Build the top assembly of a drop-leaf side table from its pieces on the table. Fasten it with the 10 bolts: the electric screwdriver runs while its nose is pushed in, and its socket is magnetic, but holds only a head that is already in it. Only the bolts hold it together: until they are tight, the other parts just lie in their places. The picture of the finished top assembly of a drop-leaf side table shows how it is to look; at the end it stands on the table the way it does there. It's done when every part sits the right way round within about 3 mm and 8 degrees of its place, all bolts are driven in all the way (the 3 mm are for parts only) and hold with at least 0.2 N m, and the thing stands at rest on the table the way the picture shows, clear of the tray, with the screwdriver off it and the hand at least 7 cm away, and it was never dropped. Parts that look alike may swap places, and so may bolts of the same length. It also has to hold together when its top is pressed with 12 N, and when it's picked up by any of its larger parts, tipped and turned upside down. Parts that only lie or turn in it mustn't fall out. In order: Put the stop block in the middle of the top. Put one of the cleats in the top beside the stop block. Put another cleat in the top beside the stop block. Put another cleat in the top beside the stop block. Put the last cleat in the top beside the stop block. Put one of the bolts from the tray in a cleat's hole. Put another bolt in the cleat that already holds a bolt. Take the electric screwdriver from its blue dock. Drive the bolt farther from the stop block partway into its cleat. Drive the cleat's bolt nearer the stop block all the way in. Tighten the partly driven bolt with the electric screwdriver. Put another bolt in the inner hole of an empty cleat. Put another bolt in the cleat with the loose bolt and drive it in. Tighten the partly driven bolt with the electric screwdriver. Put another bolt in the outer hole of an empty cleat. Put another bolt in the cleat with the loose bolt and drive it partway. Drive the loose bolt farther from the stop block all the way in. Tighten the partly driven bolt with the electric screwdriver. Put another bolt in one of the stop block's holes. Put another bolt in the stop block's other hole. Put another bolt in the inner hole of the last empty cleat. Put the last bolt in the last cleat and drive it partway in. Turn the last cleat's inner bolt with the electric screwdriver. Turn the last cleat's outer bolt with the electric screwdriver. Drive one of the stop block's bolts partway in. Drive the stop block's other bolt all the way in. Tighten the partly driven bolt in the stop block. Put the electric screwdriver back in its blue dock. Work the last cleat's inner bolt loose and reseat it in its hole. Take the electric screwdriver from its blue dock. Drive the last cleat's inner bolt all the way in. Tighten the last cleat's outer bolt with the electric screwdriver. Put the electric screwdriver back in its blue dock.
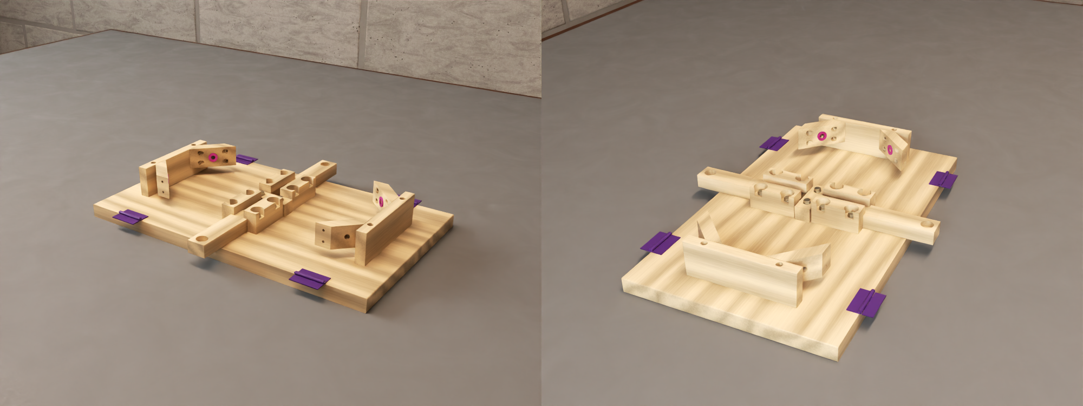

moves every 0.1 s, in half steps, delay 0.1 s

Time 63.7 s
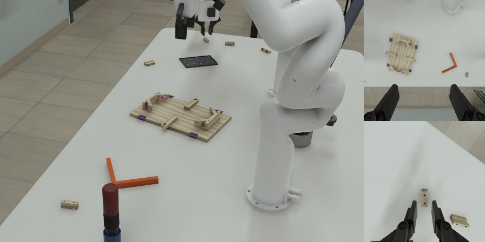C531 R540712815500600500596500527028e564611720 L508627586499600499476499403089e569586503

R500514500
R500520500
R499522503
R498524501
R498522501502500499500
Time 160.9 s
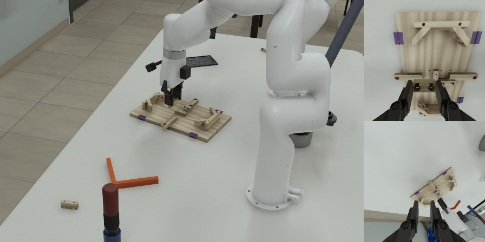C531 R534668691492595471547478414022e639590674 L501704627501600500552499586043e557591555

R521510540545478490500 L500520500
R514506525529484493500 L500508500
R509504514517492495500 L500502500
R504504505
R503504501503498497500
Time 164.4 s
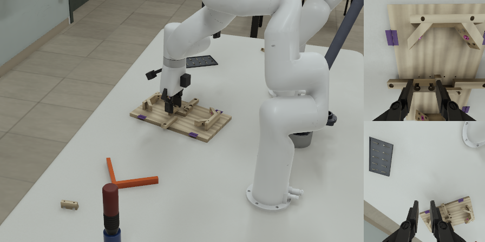C531 R538670699500600500558500419022e640590672 L501711627501600500552499586043e556593558

L500516500
L502512499501500502500
L501508502
L503506501
hold
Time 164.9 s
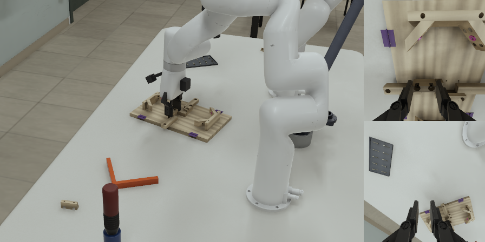C531 R538670699500600500558500419022e640590672 L501714627500600501551500586043e556593560

hold
hold
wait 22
L500502500500500500515
L500502500500500500509
hold
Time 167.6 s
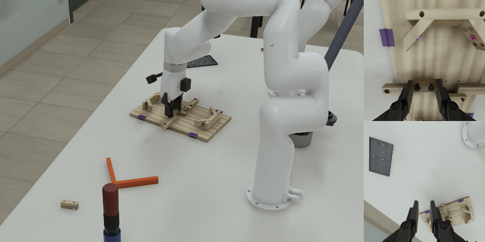C531 R538670699500600500558500419022e640590672 L501714627500600500552500586054e556593560

hold
hold
hold
hold
hold
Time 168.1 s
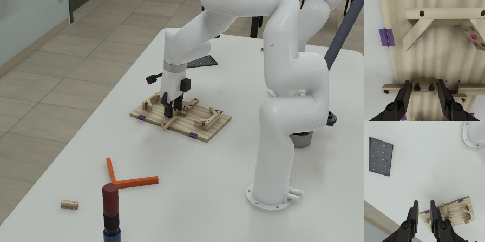C531 R538670699500600500558500419022e640590672 L501714627500600501552500586053e556593560

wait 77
R500500500500502500507 L500498500
R503500503 L502496499
R511500513501506502500 L500488500
R522498529499514503500 L500474500
R533498546497522503500 L500458500
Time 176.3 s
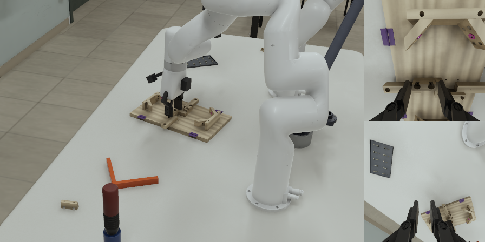C531 R541670702499600500554500416022e642591670 L501712627500600500552500586053e557593559

R546502565495530504500 L501444502
R559508580494538506500 L502438499
R564510585494542506500 L499432498
R570514589493544504500 L499434498
R567518588492542502500e491502480 L497446499
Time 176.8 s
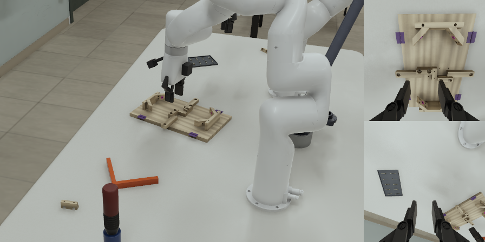C531 R555671721494600495524497403029e645595663 L501696627500600501551499586053e559588550

R567520588493542504500 L500462500
R565524587492542502500 L500478500
R566528588492542502500 L501488502
R567532586492542502500 L500498500
R564532583492542502500
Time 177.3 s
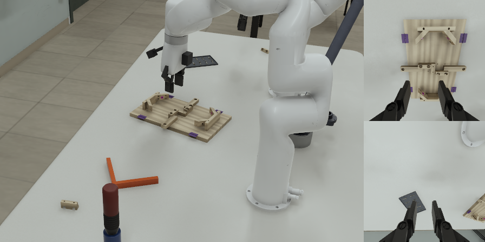C531 R573678744487599490486488402029e637591663 L501690627500600501551499586053e559587547

R562536585492540500500
R563540587490540501500
R564542585490540501500
R563544581490540501500
R564548585489540499500
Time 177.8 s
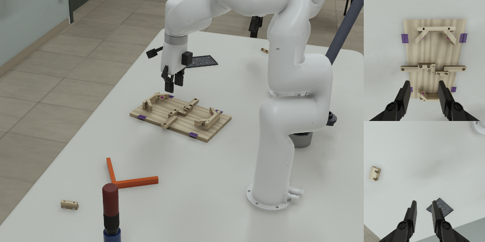C531 R591690767481597485449478417029e623584679 L501690627500600501552500586053e559587547

R564550583489538499500
R559550576491536499500
R558550572491534499500
R546546561492530500500
R537542551492524500500
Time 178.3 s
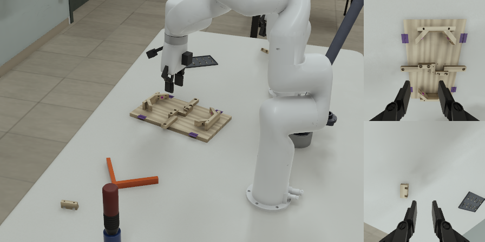C531 R605701784477596483428471436029e605586705 L501690627500600501552500586053e559587547

R523534533496514499500
R512534519497508499500
R505534509
R501532502
R499524498
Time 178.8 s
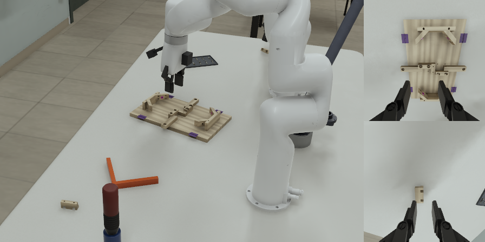C531 R608711789476595481424470443029e600591716 L501690627500600501552500586053e559587547

R499512498
hold
hold
hold
hold
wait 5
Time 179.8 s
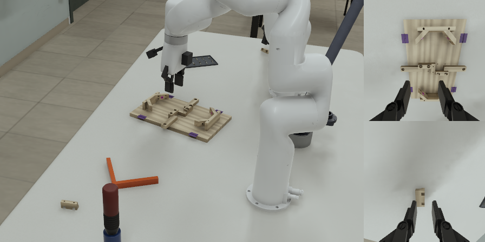C531 R608712789476595482424470442029e599591716 L501690627500600501552500586053e559587547

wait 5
R501502502
R503506501
R502510499
R499516498
R497522499
R500526500
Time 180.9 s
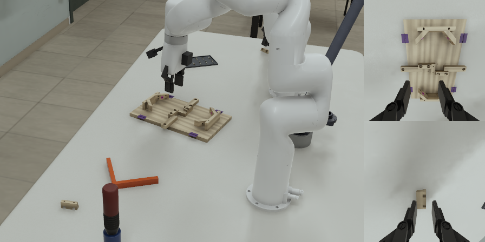C531 R608715789476595482424470442029e598592719 L501690627500600501552500586053e559587547

R502524499
R500520500
R500512500
R502506499
hold
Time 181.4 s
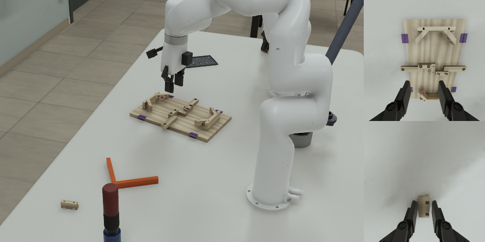C531 R609719789476595482424470442029e597594721 L501690627500600501552500586053e559587547

hold
R500500500500500500471
hold
hold
hold
hold
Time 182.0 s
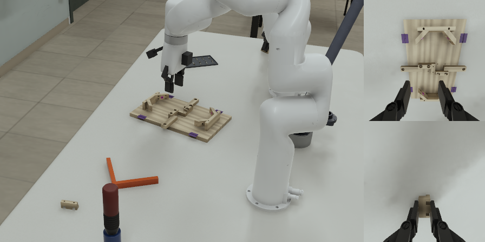C531 R609719789476595482424470442021e597594721 L501690627500600501552500586053e559587547

hold
hold
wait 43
R500498500
R498492501
R498478501
